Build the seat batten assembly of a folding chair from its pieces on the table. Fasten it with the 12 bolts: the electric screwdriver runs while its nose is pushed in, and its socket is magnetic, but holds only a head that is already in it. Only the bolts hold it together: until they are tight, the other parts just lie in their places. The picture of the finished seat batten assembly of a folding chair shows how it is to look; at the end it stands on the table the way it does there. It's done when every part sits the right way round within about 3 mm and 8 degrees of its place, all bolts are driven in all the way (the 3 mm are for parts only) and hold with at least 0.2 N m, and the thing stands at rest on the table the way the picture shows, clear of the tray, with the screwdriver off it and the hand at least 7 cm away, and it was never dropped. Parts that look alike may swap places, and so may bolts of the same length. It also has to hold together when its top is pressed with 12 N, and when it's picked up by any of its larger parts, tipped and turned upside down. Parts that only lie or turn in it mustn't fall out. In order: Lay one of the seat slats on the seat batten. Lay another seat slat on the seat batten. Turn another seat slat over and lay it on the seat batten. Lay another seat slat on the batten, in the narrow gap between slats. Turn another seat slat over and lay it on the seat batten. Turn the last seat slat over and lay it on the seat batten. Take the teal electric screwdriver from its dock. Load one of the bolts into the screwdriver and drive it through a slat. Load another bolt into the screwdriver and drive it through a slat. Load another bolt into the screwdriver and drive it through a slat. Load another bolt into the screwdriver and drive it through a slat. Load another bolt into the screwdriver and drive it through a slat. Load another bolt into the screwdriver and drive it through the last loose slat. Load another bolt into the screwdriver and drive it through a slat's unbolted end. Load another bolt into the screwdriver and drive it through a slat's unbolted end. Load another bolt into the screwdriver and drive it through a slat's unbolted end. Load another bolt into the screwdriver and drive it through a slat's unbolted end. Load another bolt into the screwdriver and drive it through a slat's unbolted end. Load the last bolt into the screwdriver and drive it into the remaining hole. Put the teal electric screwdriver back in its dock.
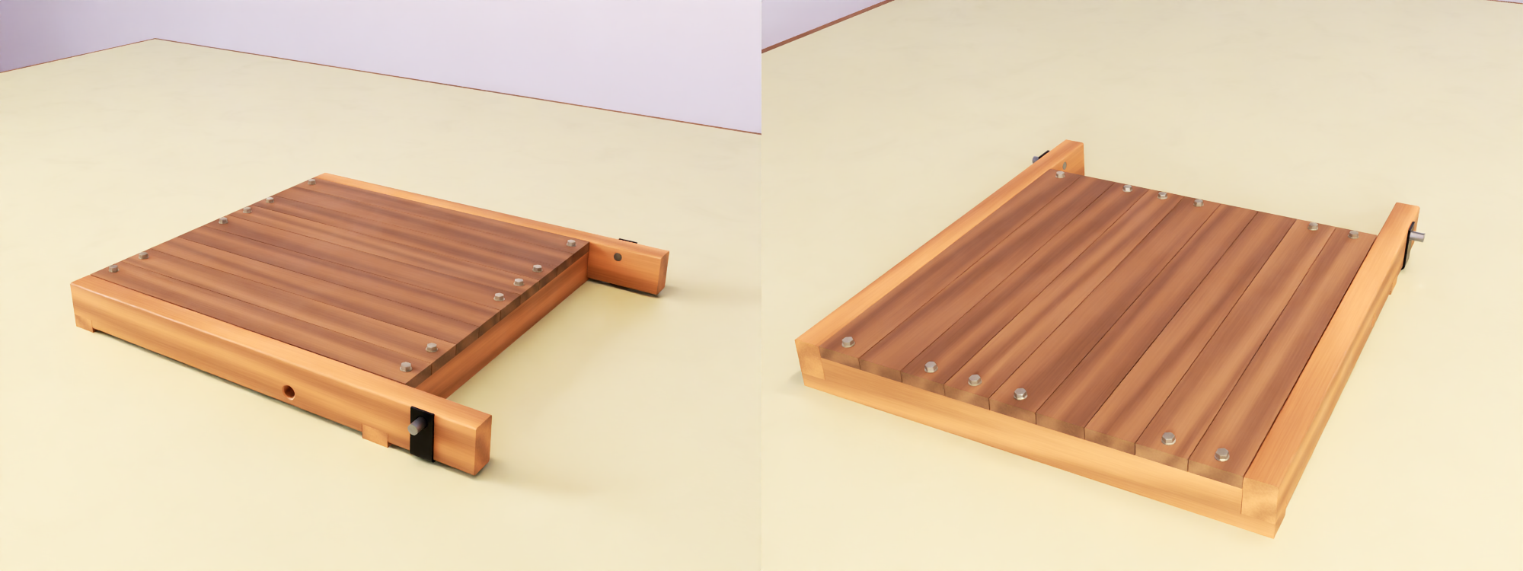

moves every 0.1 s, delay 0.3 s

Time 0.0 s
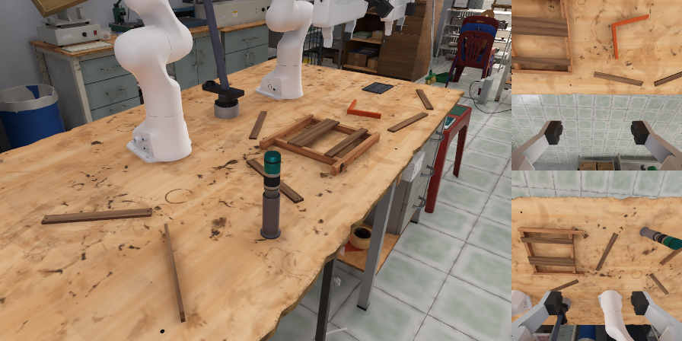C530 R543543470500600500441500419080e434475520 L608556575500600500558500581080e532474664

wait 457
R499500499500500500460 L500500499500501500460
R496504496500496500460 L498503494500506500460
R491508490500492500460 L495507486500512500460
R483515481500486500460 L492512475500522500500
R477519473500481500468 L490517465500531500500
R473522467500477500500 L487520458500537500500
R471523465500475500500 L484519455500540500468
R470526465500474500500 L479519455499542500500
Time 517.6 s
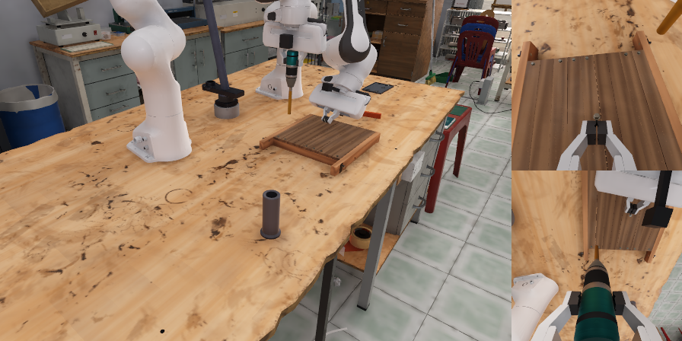C530 R526572539499600499581500441036e413476533 L554619543449569449430500571002e555490626

R551489513 L528494538485496515500
R550489513 L536493529483495516500
R550489514 L543492513483495516500
R551490514 L546491499483495515500
R550491514 L546492489485496513500
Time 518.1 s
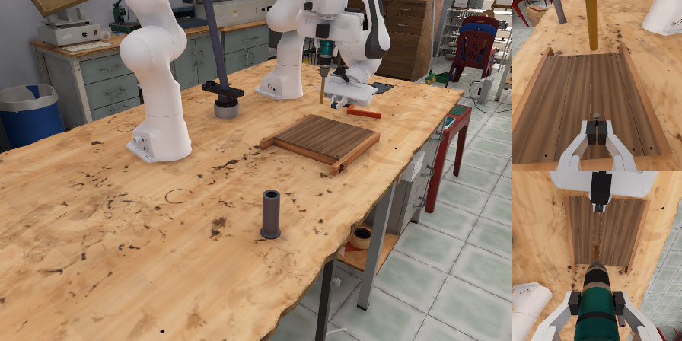C530 R553566547499600499581500441036e439475528 L565615564442544432425501566002e560486638

R548492513 L541494484488496511500
R540494511 L524491480492497507500
R532496509 L507489480495498504500
R523496506 L497490484
R515498505 L496494490
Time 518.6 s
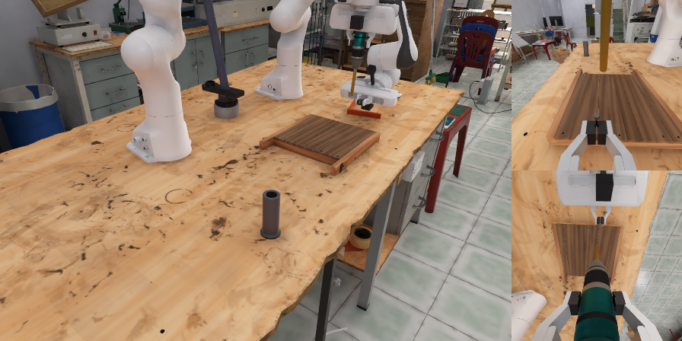C530 R578562554499600500581501441036e463483524 L587611561441512420420500560002e579496639

R507498502
hold
hold
R500499500
hold
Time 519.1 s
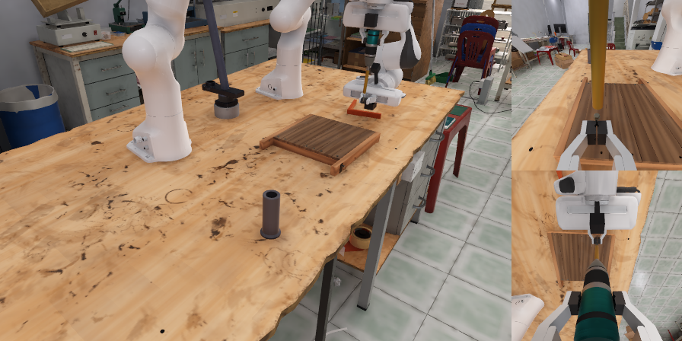C530 R587561556500600500581500441036e473489524 L586608555442509419419500559002e579497638

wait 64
L500499500
L501497500
L501495500
L501493500
L500492500
L500493500
L500496499
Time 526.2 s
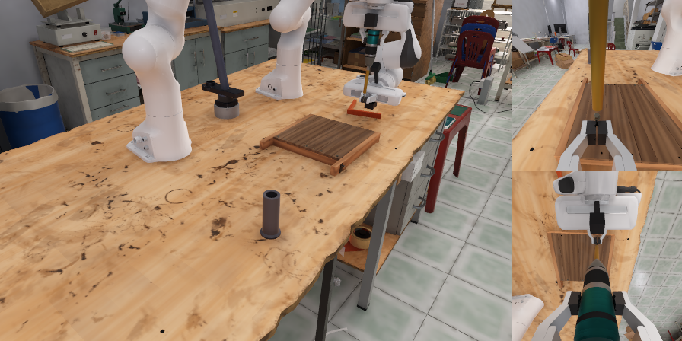C530 R587561556500600500581500441036e473489523 L586607555442509419419500559002e578496639

L502498498
L502499499
R500500500 L501499502
L499499503
L498498503
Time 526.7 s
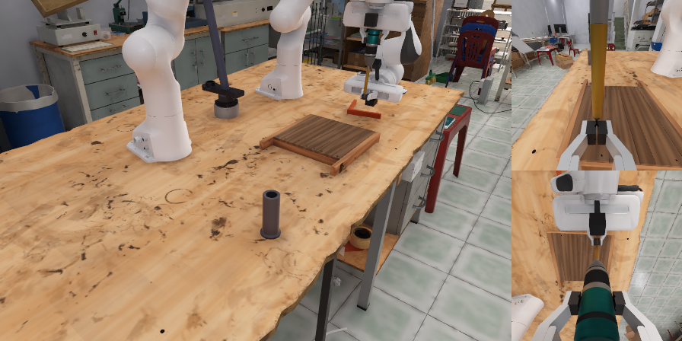C530 R587561556500600499581500441036e473489524 L587604555442509419419500559002e577495639

L497498501
L497498498
L498499497
L500498496
L502497497
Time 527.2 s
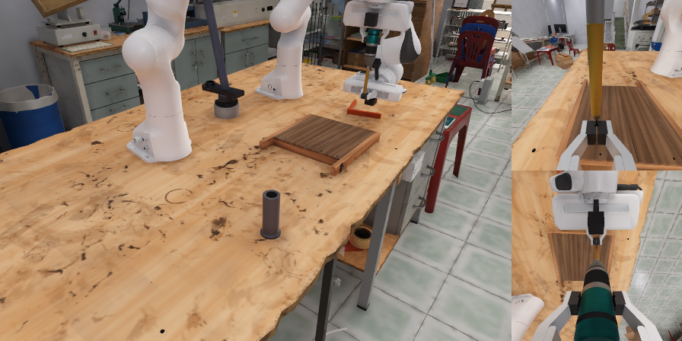C530 R587560556499600500581500441036e473489523 L586604556442509419419500558002e576494640

L503497499
L503497501
L502498502
L500498502
L498497501
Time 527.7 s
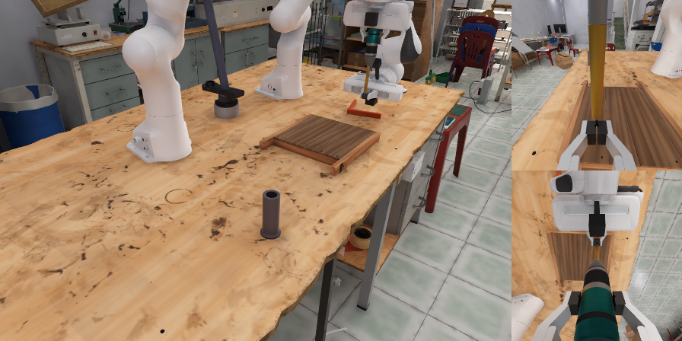C530 R587560556500600499581500441036e473489524 L586603555441509419419500559002e576494640

L498496499
L499496499
L499497500500500500490
hold
L500500500
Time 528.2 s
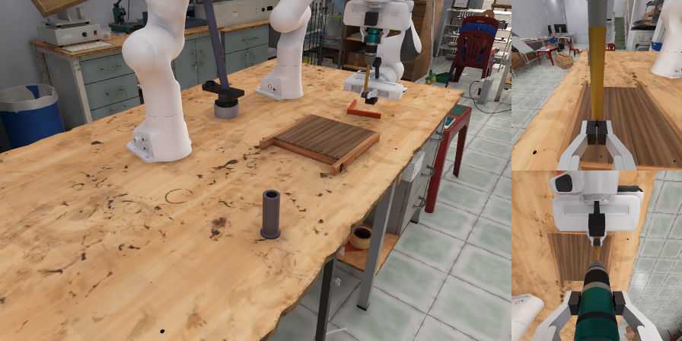C530 R587560556500600500581500441036e473489523 L586603555442509419419500558000e576494640

L500503499
L499504500499500501504
hold
L500501500500500500500
hold
